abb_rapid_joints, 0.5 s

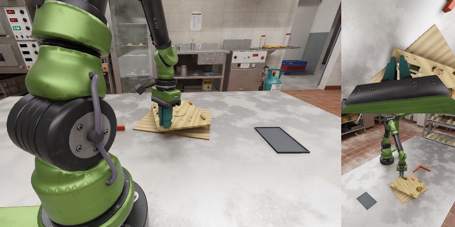R joints 28 21 7 122 -14 46 18, 314 -116 49, -4 4 -100, 77 64 0, 13. Camera -174 -122 314, 90 -2 -43, -3 -100 -1
MoveAbsJ [27.8,20.8,7.4,122.1,-13.9,46.5,18.3], vmax, fine, tool0;
g_MoveTo 12.5;

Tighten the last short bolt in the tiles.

MoveAbsJ [30.8,20.7,10.9,122.2,-17.6,47.1,0.0], vmax, fine, tool0;
